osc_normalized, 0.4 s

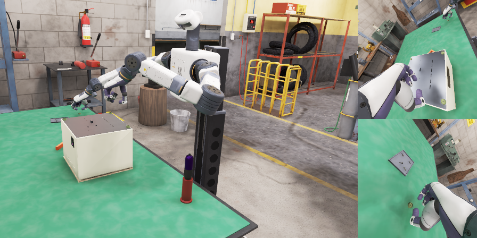R 582 -598 26, 3 -23 -97, 100 -6 4, 13, tips 17 27 106, 17 67 108, 6 44 74, -10 40 66, -21 39 60. L 538 244 303, 0 0 -100, -67 74 0, 14, tips 18 -27 106, 17 -67 108, 6 -44 74, -10 -40 66, -21 -39 59. Base. Camera 836 1414 655, -43 -84 -32, -90 44 5

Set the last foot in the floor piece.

[0.004, -0.006, -0.051, 0.000, 0.000, 0.000, 0.71, 0.000, 0.000, 0.000, 0.000, 0.000, 0.000, 0.000, 0.000, 0.000, 0.000, 0.000, 0.000, 0.000, 0.000, 0.000, 0.000, 0.000, 0.000, 0.000, 0.000, 0.000, 0.72, 0.000, 0.000, 0.000, 0.000, 0.000, 0.000, 0.000, 0.000, 0.000, 0.000, 0.000, 0.000, 0.000, 0.000, 0.000, 0.000, 0.000, 0.000]
